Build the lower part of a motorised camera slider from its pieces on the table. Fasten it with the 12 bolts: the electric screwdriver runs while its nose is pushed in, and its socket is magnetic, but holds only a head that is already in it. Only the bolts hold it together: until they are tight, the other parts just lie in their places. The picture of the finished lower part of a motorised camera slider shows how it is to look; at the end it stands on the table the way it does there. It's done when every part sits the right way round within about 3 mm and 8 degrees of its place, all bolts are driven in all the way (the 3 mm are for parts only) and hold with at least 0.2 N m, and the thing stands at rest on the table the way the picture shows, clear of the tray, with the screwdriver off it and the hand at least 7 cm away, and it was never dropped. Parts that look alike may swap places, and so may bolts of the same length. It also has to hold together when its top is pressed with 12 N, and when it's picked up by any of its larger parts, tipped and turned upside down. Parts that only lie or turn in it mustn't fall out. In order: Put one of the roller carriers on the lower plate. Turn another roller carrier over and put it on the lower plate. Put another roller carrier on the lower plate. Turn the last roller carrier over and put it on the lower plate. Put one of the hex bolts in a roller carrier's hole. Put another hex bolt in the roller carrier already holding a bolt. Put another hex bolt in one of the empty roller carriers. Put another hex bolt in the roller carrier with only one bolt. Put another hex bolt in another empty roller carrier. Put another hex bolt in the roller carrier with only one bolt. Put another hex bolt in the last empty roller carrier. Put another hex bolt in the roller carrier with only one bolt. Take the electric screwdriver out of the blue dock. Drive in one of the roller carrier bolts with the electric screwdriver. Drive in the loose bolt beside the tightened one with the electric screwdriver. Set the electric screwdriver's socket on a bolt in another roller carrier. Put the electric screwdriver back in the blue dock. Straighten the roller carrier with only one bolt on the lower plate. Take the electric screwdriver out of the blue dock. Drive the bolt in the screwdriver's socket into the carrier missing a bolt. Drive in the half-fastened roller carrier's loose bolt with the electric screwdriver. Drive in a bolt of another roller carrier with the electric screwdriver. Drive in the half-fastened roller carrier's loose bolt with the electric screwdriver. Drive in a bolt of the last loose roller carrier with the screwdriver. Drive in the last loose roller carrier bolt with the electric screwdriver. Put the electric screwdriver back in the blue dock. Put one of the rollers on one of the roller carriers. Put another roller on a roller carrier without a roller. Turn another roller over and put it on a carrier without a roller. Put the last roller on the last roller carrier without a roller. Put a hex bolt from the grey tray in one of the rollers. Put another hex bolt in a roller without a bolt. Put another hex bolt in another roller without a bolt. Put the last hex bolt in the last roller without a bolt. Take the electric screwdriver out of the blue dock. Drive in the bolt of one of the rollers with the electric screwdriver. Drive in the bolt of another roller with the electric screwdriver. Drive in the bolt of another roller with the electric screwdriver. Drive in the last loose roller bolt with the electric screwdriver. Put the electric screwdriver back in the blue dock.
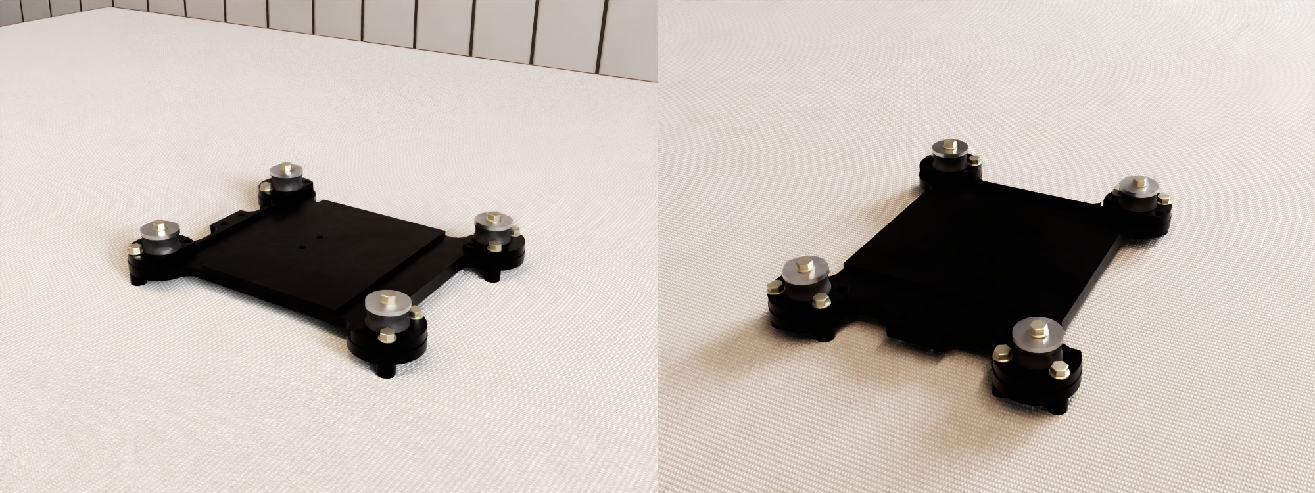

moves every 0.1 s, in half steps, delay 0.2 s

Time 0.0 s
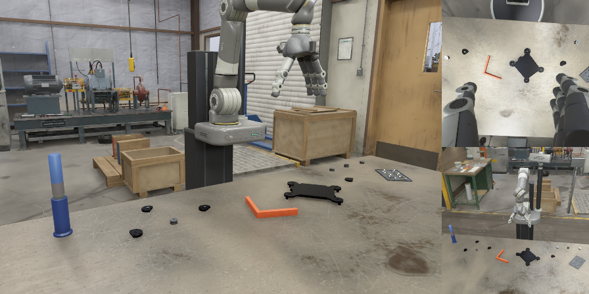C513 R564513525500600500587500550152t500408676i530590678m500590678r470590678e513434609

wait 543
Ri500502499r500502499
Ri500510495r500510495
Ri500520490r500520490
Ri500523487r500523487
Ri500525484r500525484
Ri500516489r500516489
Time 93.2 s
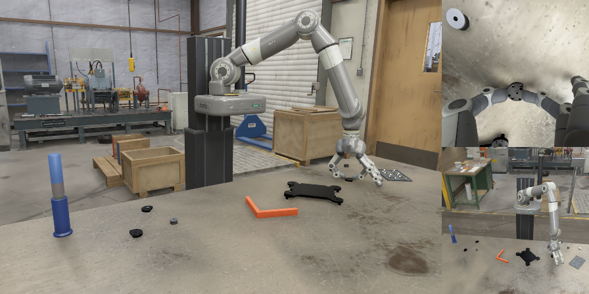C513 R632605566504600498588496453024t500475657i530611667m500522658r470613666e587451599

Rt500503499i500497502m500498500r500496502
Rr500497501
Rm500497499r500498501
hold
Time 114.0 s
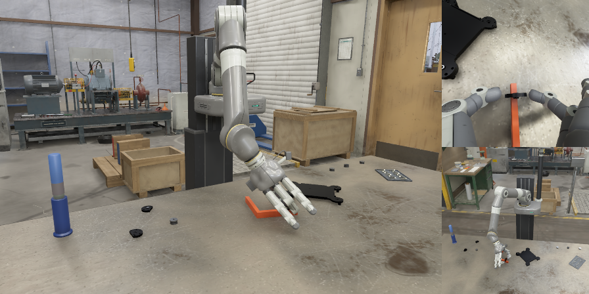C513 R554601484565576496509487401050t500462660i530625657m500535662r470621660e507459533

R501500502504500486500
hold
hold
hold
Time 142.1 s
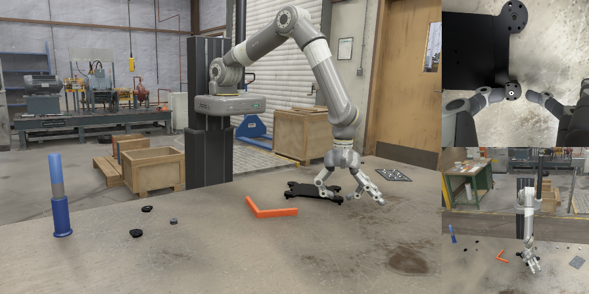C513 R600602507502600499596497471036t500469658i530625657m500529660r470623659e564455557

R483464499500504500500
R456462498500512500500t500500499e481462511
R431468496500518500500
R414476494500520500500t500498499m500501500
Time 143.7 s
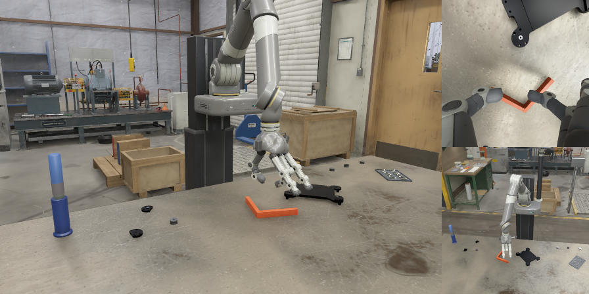C513 R535588503503600498564496424044t500465658i530625657m500533660r470623659e528433553

R403500493500524500500e460500490
R404502495498524501500
R404502495498524501500
R403502493500524500500
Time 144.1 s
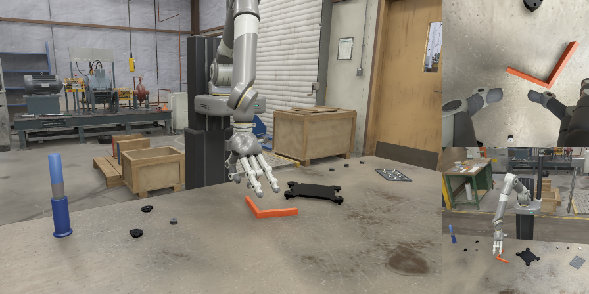C513 R516588501503600497551496414044t500465658i530625657m500533660r470623659e520433551

R404504492500524500500
R405506493500524500500
R404506495500524500500
R403506493500524500500
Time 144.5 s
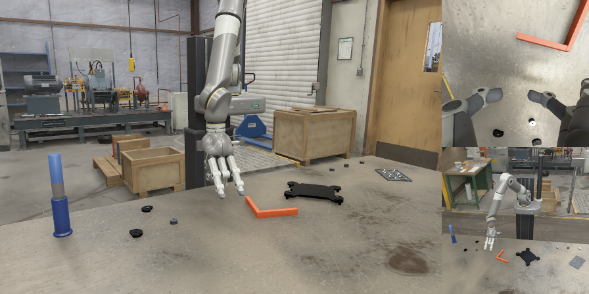C513 R492589500502600496532496405044t500465658i530625657m500533660r470623659e506434548

R403508493498524501500
R403508493498524501500
R403510493500524500500
R404514492500524500500
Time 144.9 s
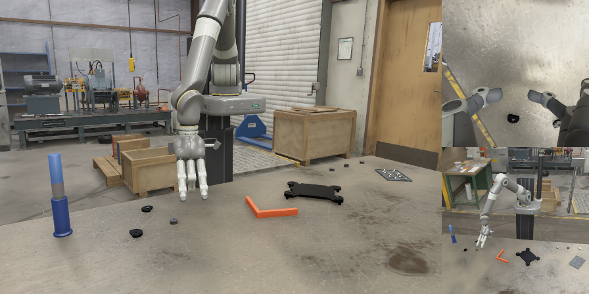C513 R472591499501600496516496401044t500465658i530625657m500533660r470623659e497437547

R413514493498522501500
R424512494498518501500
R445508497498514501500
R466504497498508501500
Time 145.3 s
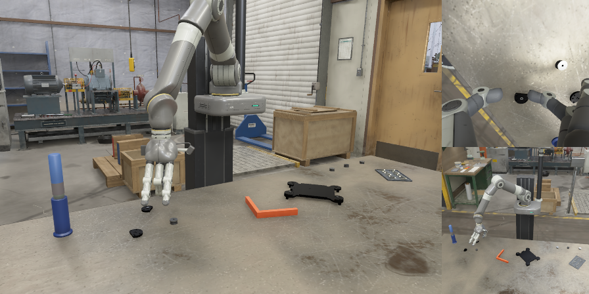C513 R449594497500600496496496400044t500465658i530625657m500533660r470623659e485444544

R484502500500504500500
hold
hold
hold
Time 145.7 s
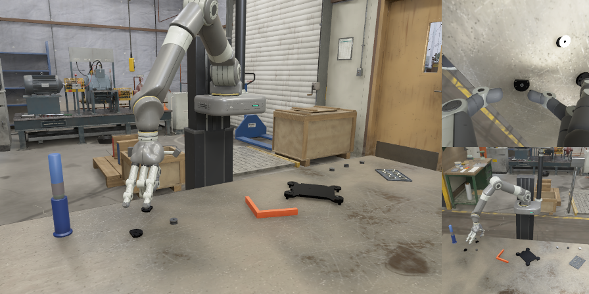C513 R443595497500600496490496401044t500465658i530625657m500533660r470623659e482446543

hold
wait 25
R497500497498508501500
R495500491498520501500
R492500488500530500500
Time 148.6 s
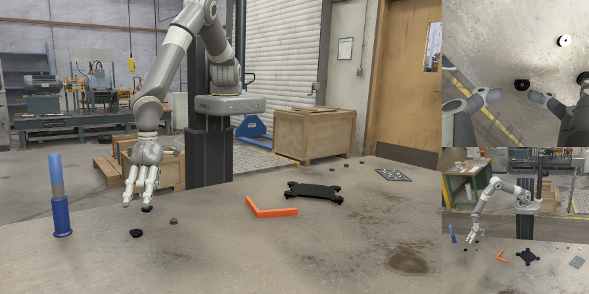C513 R443595497500600496490496401044t500465658i530625657m500533660r470623659e483446543

R491500484500540500500
R491500486500538500500
R495500491500526500500
R496498495500514500500
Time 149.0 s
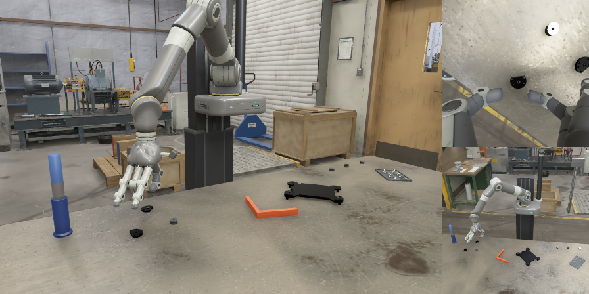C513 R441595494498600495464495407044t500465658i530625657m500533660r470623659e487449540

hold
hold
hold
hold
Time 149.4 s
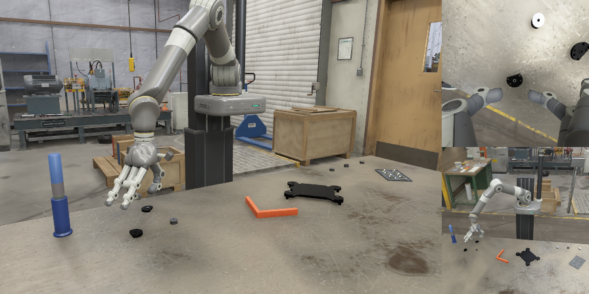C513 R440595493498600496456495411044t500465658i530625657m500533660r470623659e487449540

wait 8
R500502500
R502510499
R506522498
R507530496
R506532495
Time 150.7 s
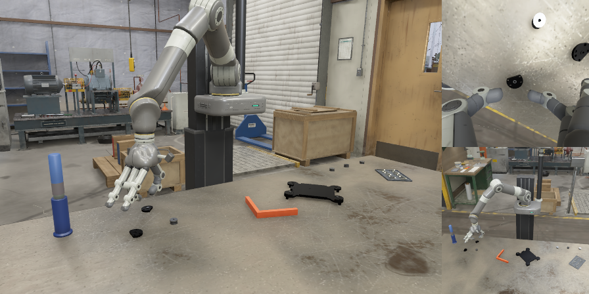C513 R440596493498600496456495411044t500465658i530625657m500533660r470623659e487450539

R503526495
R503520497
R502516499
R500514500
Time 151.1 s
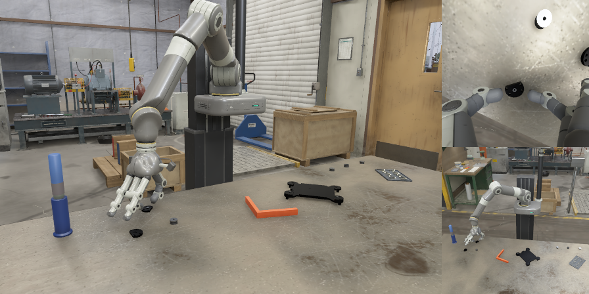C513 R442603492498600496456496410044t500465658i530625657m500533660r470623659e486455537

R498508501
hold
hold
hold
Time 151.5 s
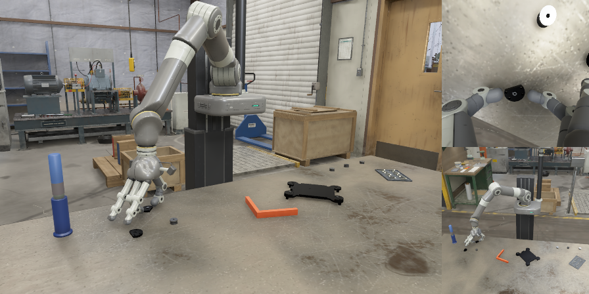C513 R442605492498600496456495410044t500465658i530625657m500533660r470623659e486457536

Rt500505500m500492500r500502498
Rt500509500m500489500
Rt500507500m500495500
Rt500505500m500495500
Rt500499500i500499501m500497499r500502498
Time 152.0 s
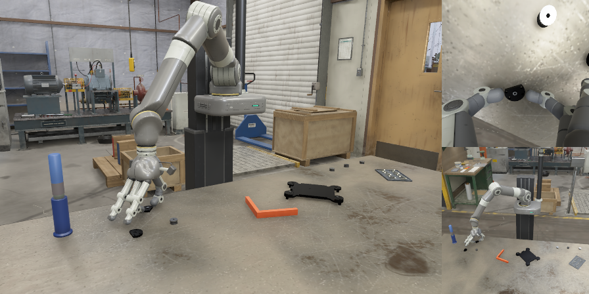C513 R442605492498600496456495410033t500470658i530625657m500526660r470622659e486457536

Rt500500499i500494505m500495498r500499501
Ri500493506r500496503
Rt500503499i500493506m500495498r500495504
Ri500492506r500495504
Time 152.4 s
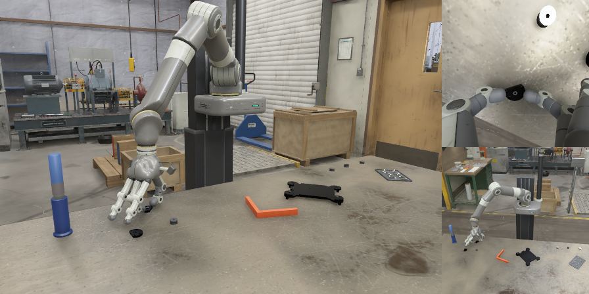C513 R441605492498600496456495410032t500470658i530623658m500525660r470621660e486457536

Ri500492506r500494505
hold
Rt500502499i500494504r500497502
R500498500r500500499
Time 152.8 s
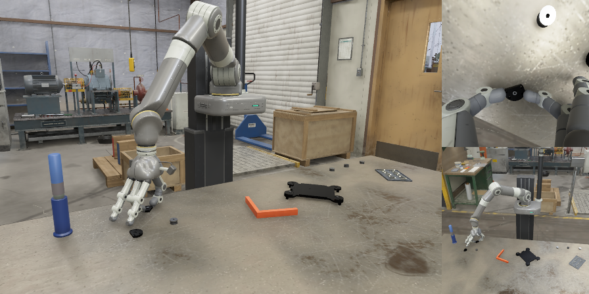C513 R442605492498600496456495410031t500470658i530613667m500525660r470615666e486457536

R502484499r500501499
R506468500500496500500i500497501r500498501e515478508
R528458508500486500500i500497501m500496499r500494504
R557460515500474500500i500498501r500495503
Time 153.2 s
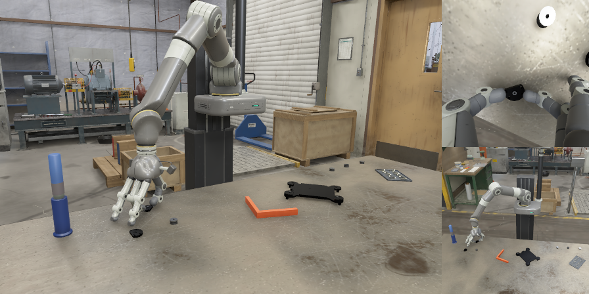C513 R442604492498600496456495410031t500470658i530608669m500525660r470613667e486456537

R578466521500462500500r500496502
R592472525500454500500r500497502
R596474524500452500500
R594476525502454499500
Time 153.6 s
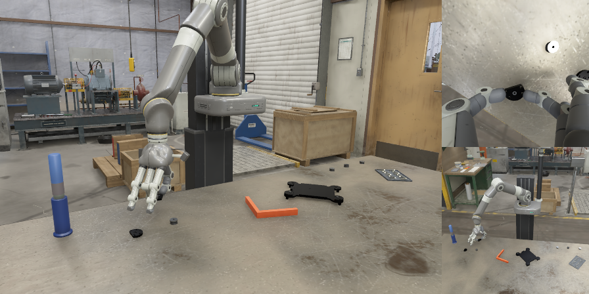C513 R455594495499600495478495403031t500470658i530606671m500525660r470607670e493442543

R594478525503454500500
R593480523503452500500
R599484524502452499500
R597488525500452500500
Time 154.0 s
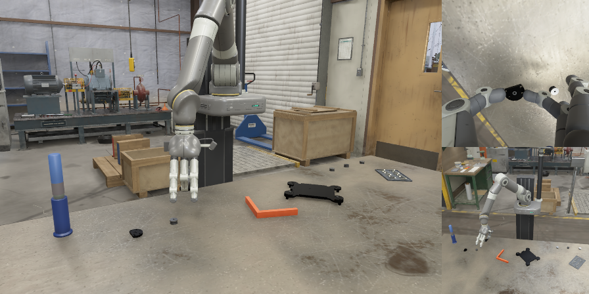C513 R474590500500600495510495401031t500470658i530606671m500525660r470606671e499435548

R596494527500452500500
R597496525502452499500
R597496525502452499500
R597498525502452499500
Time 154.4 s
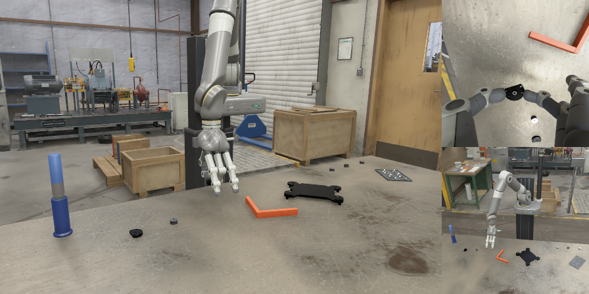C513 R499587506502600495551495414031t500470658i530606671m500525660r470606671e508429553

R597500525502452499500
R596500524500454500500e549496511
R597498525500454500500
R599498524500452500500
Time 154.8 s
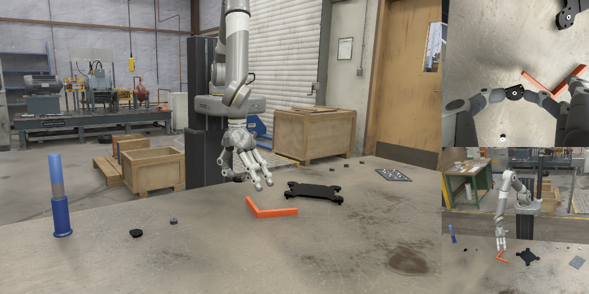C513 R520587512504600497579495439031t500470658i530606671m500525660r470606671e518428556

R596500524502452499500
R594500525502452499500
R597500525499452498500
R597502525499452498500
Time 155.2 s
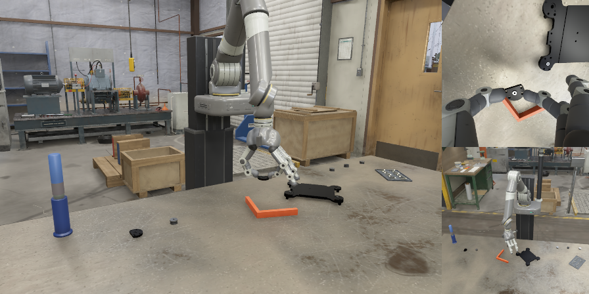C513 R542586517505600499596495472031t500470658i530606671m500525660r470606671e527428558

R597504525500452500500
R599504524500452500500
R599506524500452500500
R597508525502452499500
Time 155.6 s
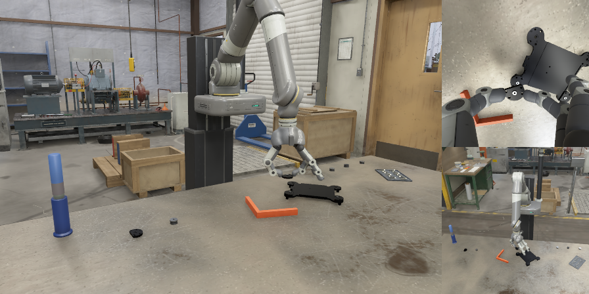C513 R564587523505600501599495510031t500470658i530606671m500525660r470606671e538430560

R596510527500452497500
R597510525499452498500e552524509
R596512527500454500500
R596514527500454500500
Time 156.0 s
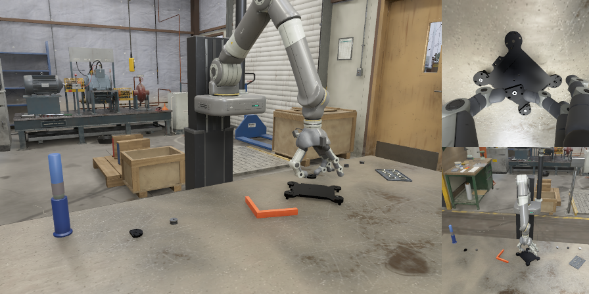C513 R586589528504600503589495546031t500470658i530606671m500525660r470606671e548435561

R586512521499458498500
R572508517499464498500
R548506514499476498500
R526504506500486497500
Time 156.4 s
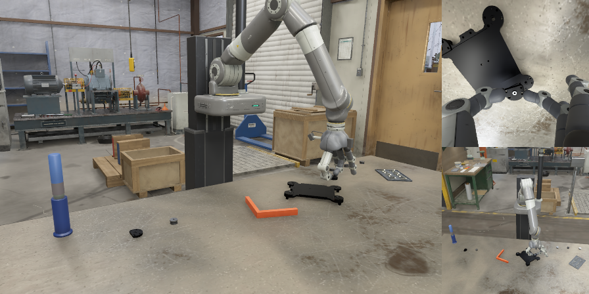C513 R606592534503600504568495573031t500470658i530606671m500525660r470606671e557442562

hold
R502500499
R500498500500500500500
hold
